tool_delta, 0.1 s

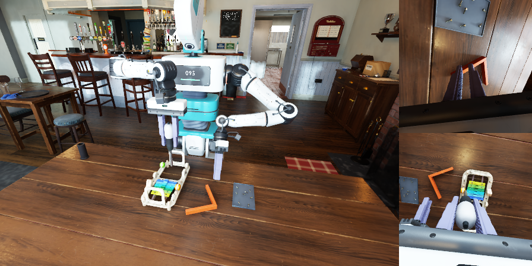R -109 352 626, 0 100 0, -98 0 21, 34. L 84 572 694, -10 83 -55, 15 -53 -83, 15. Base. Camera 644, 0 45 89, 100 -1 0

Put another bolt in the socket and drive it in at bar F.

R500500499500500500490 L537510499501502455496
